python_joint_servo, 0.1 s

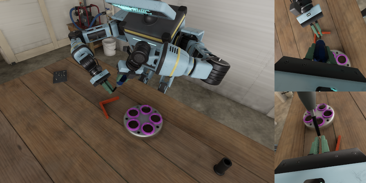R joints 107 41 -86 107 -74 43 -36, 488 -15 125, 1 78 -63, 100 0 0, 10. L joints 129 40 -84 106 -69 71 -63, 488 70 249, 0 -50 -87, -77 55 -32, 33. Torso joints 361. Base. Camera 962 460 713, -63 -39 -67, -56 83 4
right.servo_j([1.864, 0.710, -1.503, 1.866, -1.285, 0.752, -0.637])
right.gripper.move(0.010)
left.servo_j([2.245, 0.691, -1.463, 1.846, -1.202, 1.248, -1.098])
left.gripper.move(0.033)
torso.move(0.361)
base.move(0.000, 0.000, 0.000)

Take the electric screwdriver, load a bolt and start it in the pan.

right.servo_j([1.863, 0.713, -1.503, 1.869, -1.286, 0.751, -0.636])
right.gripper.move(0.020)
left.servo_j([2.245, 0.692, -1.461, 1.847, -1.200, 1.248, -1.099])
left.gripper.move(0.000)
